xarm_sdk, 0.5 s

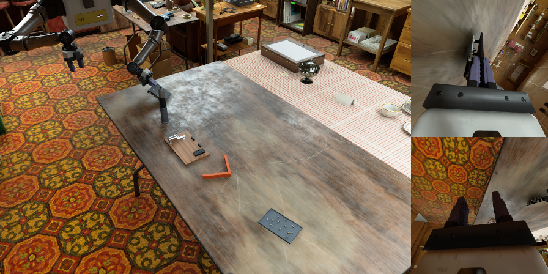R 476 -231 270, 15 0 -99, -38 92 -5, 49. L 574 185 74, 72 47 -50, 34 38 86, 4. Base. Camera 2316 -506 1083, -67 41 -62, 53 85 -2
right.set_servo_cartesian([475.6, -231.4, 270.4, -176.9, 8.0, -157.1])
right.set_gripper_position(443)
left.set_servo_cartesian([574.0, 185.5, 74.0, 120.2, 6.5, 126.9])
left.set_gripper_position(38)
base.move(0.0, 0.0, 0.0)

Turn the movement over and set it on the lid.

right.set_servo_cartesian([467.9, -171.5, 251.3, -174.5, 21.7, -162.1])
left.set_servo_cartesian([593.4, 198.5, 97.3, 136.0, 5.5, 128.6])
left.set_gripper_position(0)
base.move(0.2, 0.0, 0.0)
